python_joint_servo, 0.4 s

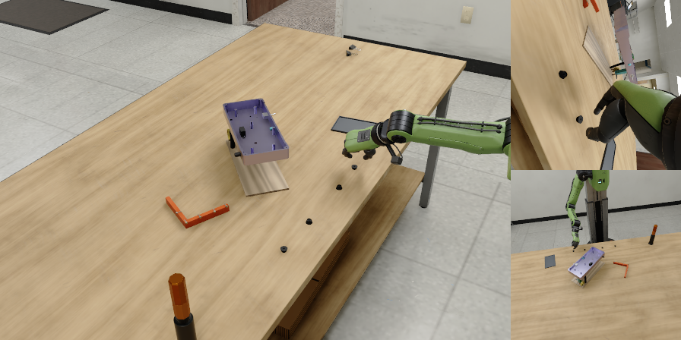R joints -5 30 96 -49 -8, 477 -417 54, 10 -56 -82, 98 18 0, 17, tips 15 24 124, 15 69 125, 6 43 74, -10 40 66. Torso joints 761. Base. Camera 223 878 937, 34 -74 -58, -92 -39 -4
arm.servo_j([-0.090, 0.522, 1.676, -0.858, -0.138])
arm.gripper.move(0.017)
arm.move_thumb(0.015, 0.024, 0.124)
arm.move_index(0.015, 0.069, 0.125)
arm.move_middle(0.006, 0.043, 0.074)
arm.move_ring(-0.010, 0.040, 0.066)
torso.move(0.761)
base.move(0.000, 0.000, 0.000)

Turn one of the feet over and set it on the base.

arm.servo_j([-0.108, 0.522, 1.646, -0.757, -0.207])
arm.move_ring(-0.010, 0.040, 0.065)
